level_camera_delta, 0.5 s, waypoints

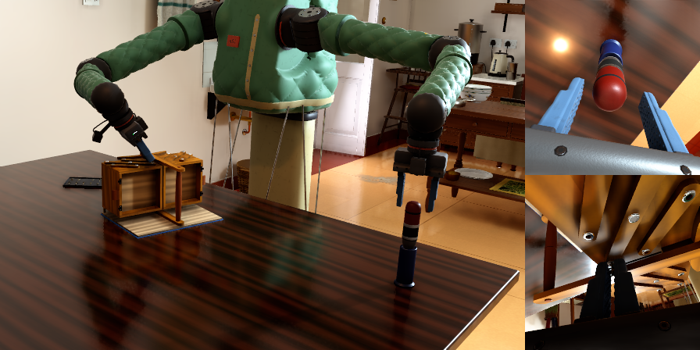R -301 449 1731, 48 82 30, -49 -4 87, 6. L 371 430 1356, 0 100 0, 93 0 -38, 59. Camera 631, 1 27 96, 100 -5 0

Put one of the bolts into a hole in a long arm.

R500502499500500500494 L500500500
